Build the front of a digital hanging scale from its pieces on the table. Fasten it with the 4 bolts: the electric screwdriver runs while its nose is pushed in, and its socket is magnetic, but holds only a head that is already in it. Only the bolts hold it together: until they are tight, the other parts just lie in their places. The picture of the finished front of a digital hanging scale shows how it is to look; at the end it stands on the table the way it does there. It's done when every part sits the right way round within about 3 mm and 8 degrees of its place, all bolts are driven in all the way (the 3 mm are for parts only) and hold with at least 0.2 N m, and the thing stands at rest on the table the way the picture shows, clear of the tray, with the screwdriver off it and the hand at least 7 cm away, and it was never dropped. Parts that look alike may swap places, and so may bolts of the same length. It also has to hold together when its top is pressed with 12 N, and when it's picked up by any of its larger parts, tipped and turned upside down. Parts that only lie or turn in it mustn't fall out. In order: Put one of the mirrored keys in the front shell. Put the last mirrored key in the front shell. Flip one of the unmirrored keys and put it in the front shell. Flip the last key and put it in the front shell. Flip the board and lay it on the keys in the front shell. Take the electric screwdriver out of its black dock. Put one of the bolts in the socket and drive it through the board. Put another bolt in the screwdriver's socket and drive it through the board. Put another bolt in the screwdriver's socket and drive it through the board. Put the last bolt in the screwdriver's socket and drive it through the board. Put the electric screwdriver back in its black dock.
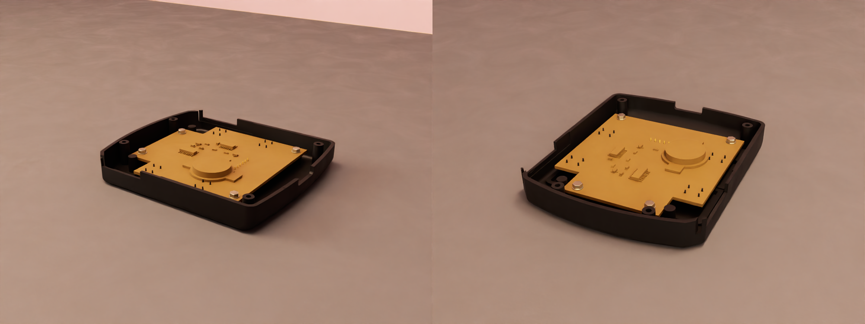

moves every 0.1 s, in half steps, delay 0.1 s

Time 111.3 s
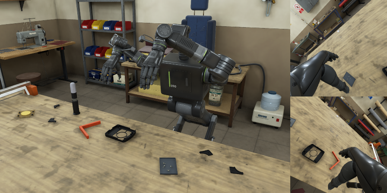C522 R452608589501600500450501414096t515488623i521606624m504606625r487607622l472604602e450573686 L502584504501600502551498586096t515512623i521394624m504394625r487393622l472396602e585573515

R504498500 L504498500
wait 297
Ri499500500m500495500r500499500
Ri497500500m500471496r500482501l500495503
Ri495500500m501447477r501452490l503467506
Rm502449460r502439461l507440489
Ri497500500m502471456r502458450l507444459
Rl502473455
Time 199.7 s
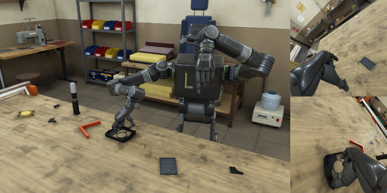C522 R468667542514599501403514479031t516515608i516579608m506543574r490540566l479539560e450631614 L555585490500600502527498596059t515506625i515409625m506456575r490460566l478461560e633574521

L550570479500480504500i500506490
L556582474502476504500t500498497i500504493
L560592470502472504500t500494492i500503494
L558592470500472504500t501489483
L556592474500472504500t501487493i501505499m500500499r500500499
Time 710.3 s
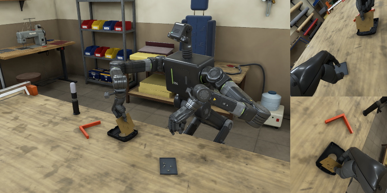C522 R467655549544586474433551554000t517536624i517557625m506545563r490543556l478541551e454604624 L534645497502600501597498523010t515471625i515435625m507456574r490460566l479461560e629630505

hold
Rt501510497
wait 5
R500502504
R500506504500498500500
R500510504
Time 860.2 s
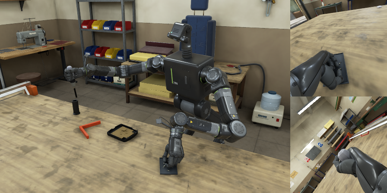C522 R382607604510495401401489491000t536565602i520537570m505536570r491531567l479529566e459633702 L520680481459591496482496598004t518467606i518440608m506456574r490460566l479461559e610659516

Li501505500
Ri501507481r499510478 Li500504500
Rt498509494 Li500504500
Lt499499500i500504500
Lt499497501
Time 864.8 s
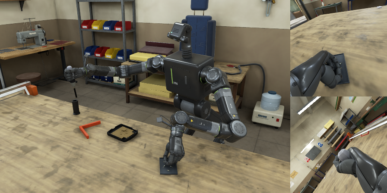C522 R382607604510495401401489491000t535565602i520537570m505536570r491531567l479529566e459633702 L521677481459591496482496598000t518461606i519448608m507456565r490458558l478458552e610659516

L512482501
Rt499509495 L508490501
Ri500507482 L504496500
hold
hold
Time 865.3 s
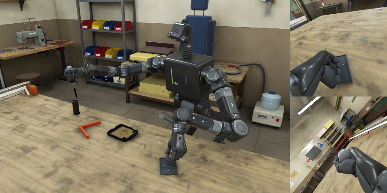C522 R382607604510495401401489491000t536565603i520537570m505536570r491531567l479529566e459633702 L523674481459591496482496598000t518461606i520448608m507455563r489457556l478458551e611657515

hold
Rr498510478
Lt501495497
Rt498509493
hold
hold
hold
hold
Rr499510478
hold
hold
hold
Rt498508495
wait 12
Rt497508495i499507482
hold
Rr500510478
hold
Rt498508495
Ri500507482m500505482
hold
hold
Rr499510478
hold
hold
Rt499508495
R508496495i501507482 L502496500500502502500
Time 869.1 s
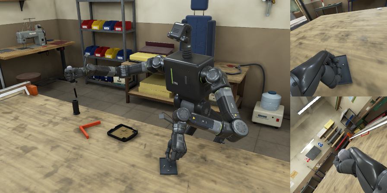C522 R382607604510495401401489491000t535565602i520537570m506536570r491531567l479529566e459633702 L523674481459591496482496598000t518461606i520448608m507455563r489457556l478458551e611657515

R515496485500498498500 L500492502500504504500
R526496472498496496500 L500486502501508508500
R535494462496496494500 L498484502503512512500
R547496451496494494500m499505482 L498482502503516516500
R556496442494492494500 L496484506503520520500
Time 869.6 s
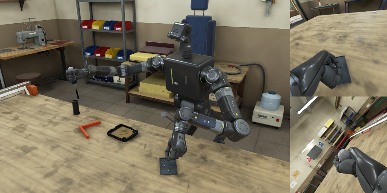C522 R386607599512492401401492489000t536565602i520537570m506536570r491531567l479529566e459631701 L522672482454589500488494599000t518461606i520448608m507455563r489457556l478458551e614657515

R561498434495492492500 L495484508505522520500
R558496436495492492500 L495490508507520520500
R558496438495492492500 L493490508507520518500t501495498
R560500440495492490500i500507482r498510479e481450481 L491492507509520519500
R560500436495492490500e480464473 L489492507509522519500
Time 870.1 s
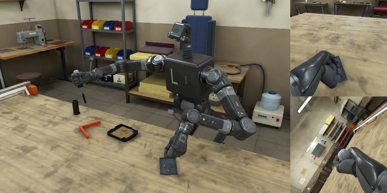C522 R400607583518485403402498482000t536565602i520537570m505536570r491531567l479529566e455621700 L519669484441580512507489599000t518461606i520448608m507455563r489457556l478458551e622656516

R559500434495492490500 L487492507511522519500e522490499
R559498430495492492500 L487494509511522517500
R559494430495490490500 L485488507513522517500
R561500428497490490500 L487492509515522517500
R561502426495490490500 L487494509515522517500
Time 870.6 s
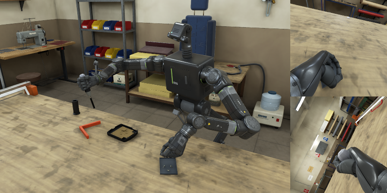C522 R413607568522478405403505476000t536565602i520537570m505536570r491531567l479529566e451616692 L516667486435570529524483596000t518461606i520448608m507455563r489457556l478458551e626654516

R559502428495492490500e482500439 L487494509515520515500
R557502430495492490500r499511479 L487494509517520513500
R557500432495492490500e486502437 L487494509519522513500
R561502432495492490500 L487496511519522511500
R563500430495492490500 L485496511517522511500
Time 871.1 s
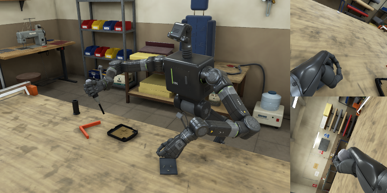C522 R428608549527470409406512468000t536565602i520537570m505536570r491531567l479529566e447617678 L512666489435556552545473585000t518461606i520448608m507455563r489457556l478458551e625653516

R565498426495490488500e495506425 L483496511517522509500
R563498426495490488500 L483496511520522507500
R559500430495492488500 L483496513522522505500
R559502432495492490500t497508494l498512480e505514424 L483496513522522505500
R559502430495492490500 L481496513520522503500
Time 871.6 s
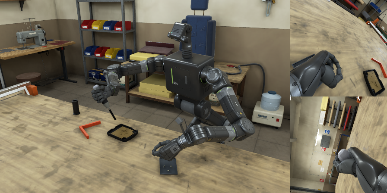C522 R443608532531462413410519460000t536565602i520537570m505536570r491531567l479529566e446620660 L508666492443541571561464570000t518461606i520448608m507455563r489457556l478458551e618655515

R561504428497490490500 L481496513520522503500
R561506430497492488500t498508495r499511479e517516421 L481496511520522501500
R561506432497492488500l499512480 L481496513520522499500
R561510434495492488500e527522424 L479496513520522497500
R559510432495492488500 L481496515520522497500
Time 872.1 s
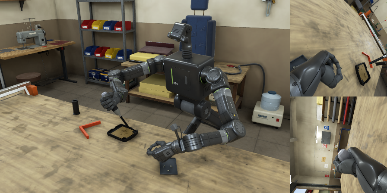C522 R456610516533456416415525454000t535565602i520537570m505536570r491531567l479529566e449625642 L504665494455528585572455553000t518461606i520448608m507455563r489457556l478458551e607656513

R557512432497492488500 L481496513520522495500t501495497
R554510436497492490500e539522430 L483496515518520495500
R548514447499492490500 L483498513516518495500
R537514462499494492500 L487500509512516495500
R526512478 L489498507508512495500
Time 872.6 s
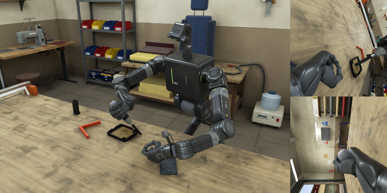C522 R470614498534449421422531446000t535565602i520537570m505535570r491531567l479529566e458631625 L500665497473513595578445530000t518461606i520448608m507455563r489457556l478458551e593654512

R515506487500498498500 L494496506504506496500
R506502496500500498500m500506483 L498496504502502498500
hold
hold
hold
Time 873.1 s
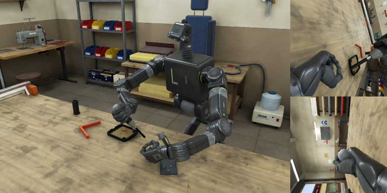C522 R473616496534448422423532445000t535565602i520537570m506536570r491531567l479529566e461634621 L499665498477510597578443525000t518461606i520448608m507455563r489457556l478458551e588652511

Rt499508495
hold
hold
hold
hold
Rt498508495
hold
hold
hold
Rm499506483
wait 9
Ri501508483
hold
hold
hold
Rt497509495m500506484
hold
Lt502495497
hold
hold
Rt498509494i500508483l498512481
hold
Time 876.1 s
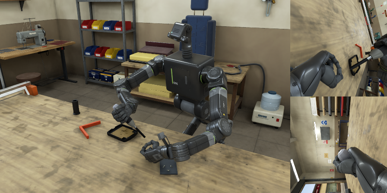C522 R473615496534448422423532445000t536565603i520537570m506536570r491531567l479529566e461634621 L499665498477511597578443525000t519461606i520449607m507455563r489457556l478458551e588652511

hold
hold
Rm499506484
Rl499512481
hold
Rt498509493
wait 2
Lt500495498
hold
Rt498508495 Lt500495497
Ri501508483
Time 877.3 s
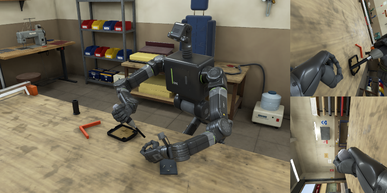C522 R473615496534448422423532445000t536566601i520537570m505536570r491531567l479529566e461634621 L499665498477511597578443525000t519461606i520448608m507455563r489457556l478458551e588652511

hold
R502496502500500500500
R504498502498502502500t498508495m500506484e502502496
R506504502496504504500
R506510500496506506500
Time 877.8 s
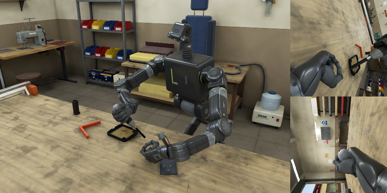C522 R473616496534447422422531445000t536565602i520537570m506536570r491531567l479529566e461635621 L499665498477511597578443525000t519461606i520448608m507455563r489457556l478458551e588652511

R508514501496506506500
R508512501496504506500
R508508501
R506502500500502500500 L500496504
R506500502
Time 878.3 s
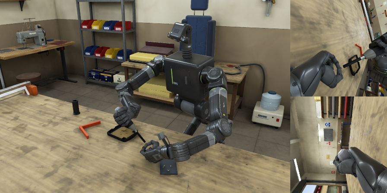C522 R475619495533446423419526447000t536565602i520537570m506536570r491531567l479529566e464639619 L499665498477511597578443525000t519461606i520448608m507455563r489457556l478458551e588652511

hold
hold
hold
Rl498512481
Rm499506484
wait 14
Rl499512480
hold
Lt499495497
hold
Rm500506485
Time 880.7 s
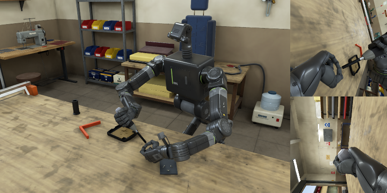C522 R475619495533446422419527447000t536565602i520537570m505536570r491531567l479529566e465639619 L498665498477511597578443525000t519461606i520448608m507455563r489457556l478458551e588652511

Lt500495497
hold
hold
hold
hold
hold
Ri500508484
hold
hold
Rl498512481
hold
hold
Rm499506484
hold
hold
hold
Rm500506484
hold
hold
hold
Rl499512481
hold
hold
Ri501508483
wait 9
R502500502m499506484
R504502502
R504504502
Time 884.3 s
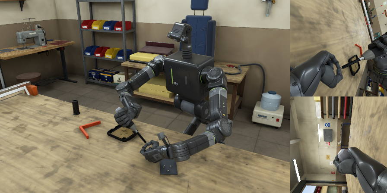C522 R475620495533446422419527447000t536565602i520537570m505536570r491531567l479529566e465639619 L498665498477511597578443525000t518461606i520448608m507455563r489457556l478458551e588652511

R504500500
R504498500
Ri501508484
hold
R500498504
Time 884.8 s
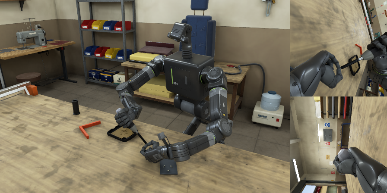C522 R476620495533446422419527447000t536565602i520537570m505536570r491531567l479529566e465640619 L499665498477511597578443525000t518461606i520448608m507455563r489457556l478458551e588652511

hold
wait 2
R502496504m500506484
R504494502l498512481
R504494500
hold
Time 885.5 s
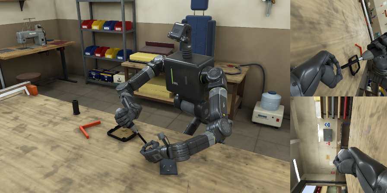C522 R476620495533446422419527448000t536565602i520537570m506536570r491531567l479529566e465640619 L499665498477511597578443525000t518461606i520448608m507455563r489457556l478458551e588652511

R504496500 Lt501494497
R502498500
R500498502
R500498504
R502498506
Ri500508484
R502496504
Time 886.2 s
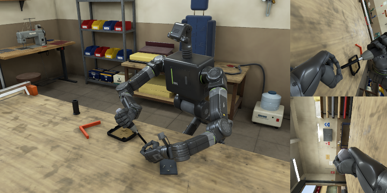C522 R476621495533446422419527447000t536565602i520537570m506536570r491531567l479529566e465640619 L499665498477511597578443525000t518461606i520448608m507455563r489457556l478458551e588652511

hold
hold
hold
Rm499506484
Rl499512480
Rr498511479
Lt502494497
hold
hold
hold
hold
hold
Rl498512481
hold
hold
hold
Ri501508484r499511480
hold
hold
hold
hold
Rm500506483
hold
hold
hold
Rl499512480
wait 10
L500496502498498502500
R500496502 L500496502492490503500
Rl498512481 L502496502486484505500
L504494502482478505500t502494496
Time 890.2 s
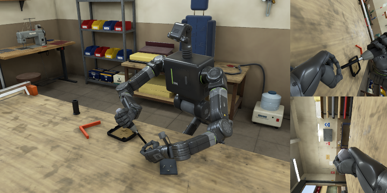C522 R476621495533446422419526447000t536565602i520537570m506536570r491531567l479529566e465640619 L498665498474513596578444529000t518461606i520448608m507455563r489457556l478458551e589653512

L504494502482476505500
L502494504482474505500
Rt499508495 L502496504480474507500
L502496504478472506500
L504496504478472506500
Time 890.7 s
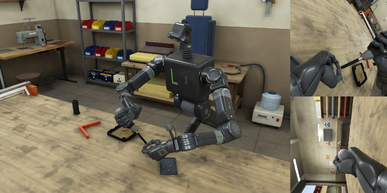C522 R476620495533446422419527447000t536565602i520537570m506536570r491531567l479529566e465640619 L498665497454526585572455553000t518461606i520448608m507455563r489457556l478458551e602657514

L504496504478472506500
L504496504477470508500
L502496504477470508500
R500494502m499506484 L502496504475470508500
Rt498509495 L502496506476470506500e531508516
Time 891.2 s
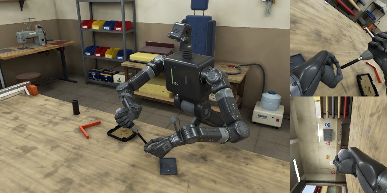C522 R476621495533446422419527447000t536565602i520537570m506536570r491531567l479529566e465640619 L499665497434537565559471576000t519461606i520448608m507455563r489457556l478458551e614660517

R502494502 L502498506476470506500
L502498506478472506500
R502496504 L502498506477472508500i500504498
Rt497509494 L500496506477472508500
L500496506480472507500
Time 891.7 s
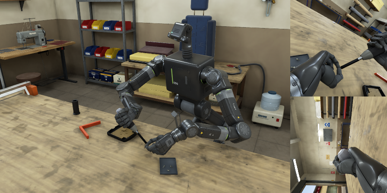C522 R476620495533446422419526447000t536565603i520537570m505536570r491531567l479529566e465640619 L499664497419542540540490591000t519461606i519449607m507455563r489457556l478458551e619665523

L500498506480474507500
L502498506482476507500
L500500504482476505500
R500498502 L500498502484480505500
L500498502490488503500
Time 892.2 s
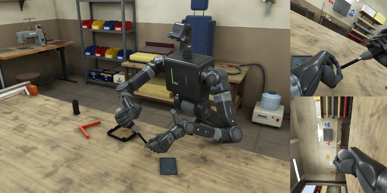C522 R476620495533446422419527447000t536565602i520537570m505536570r491531567l479529566e465640619 L499664497411542515520507598000t519461606i519449607m507455563r489457556l478458551e615676538

Rt498509494
L500498502500498500500
hold
hold
Rm500506483
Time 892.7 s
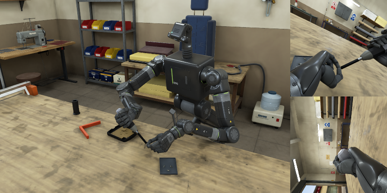C522 R476621495533446422419527447000t536565602i520537570m505536570r491531567l479529566e465640619 L499664497410542511516510598000t519461606i519448607m507455563r489457556l478458551e613679542

Rl499512480
Ri500508483
hold
hold
hold
hold
hold
hold
hold
Ri501508484l498512481
hold
hold
hold
hold
Lt500495497
hold
Rm499506484l499512481
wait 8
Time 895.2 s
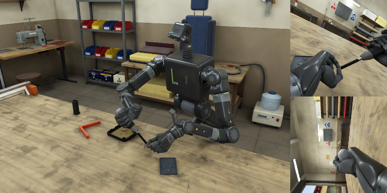C522 R476621495533446422419527447000t536565602i520537570m505536570r491531567l479529566e465640619 L499664497410542511516510598000t519461606i519449607m507455563r489457556l478458551e613679542

hold
Rl498512481
hold
hold
hold
hold
Rm500506484
hold
hold
hold
hold
Rl499512481
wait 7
Rl498512481
Rr499511479
hold
hold
hold
hold
Rt498508493
Li501505497
Rt498508494r499511480
Lt500495497
hold
Rt498507496l499512481
hold
hold
hold
Rt498507496
Rm499506484 Lt499495497
hold
hold
Rl498512481
hold
Lt501496498i501503498
